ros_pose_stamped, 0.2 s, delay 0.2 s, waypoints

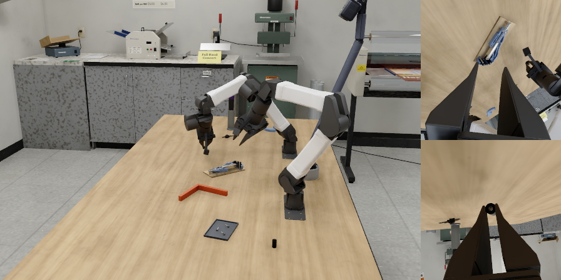R 455 -200 43, 19 -66 -72, 94 33 -6, 12. L 271 180 200, 35 -44 -83, 75 -40 53, 30. Camera 153 1757 693, 13 -95 -30, -99 -14 0
right_pose: {position: {x: 0.4546, y: -0.2000, z: 0.0429}, orientation: {x: 0.528, y: 0.763, z: -0.237, w: 0.287}}
right_gripper: {position: 0.0116}
left_pose: {position: {x: 0.2711, y: 0.1797, z: 0.1998}, orientation: {x: 0.837, y: 0.462, z: 0.046, w: 0.290}}
left_gripper: {position: 0.0297}

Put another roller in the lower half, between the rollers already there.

right_pose: {position: {x: 0.4432, y: -0.1927, z: 0.0470}, orientation: {x: 0.524, y: 0.783, z: -0.230, w: 0.245}}
right_gripper: {position: 0.0018}
left_pose: {position: {x: 0.2714, y: 0.1792, z: 0.2006}, orientation: {x: 0.838, y: 0.459, z: 0.048, w: 0.292}}
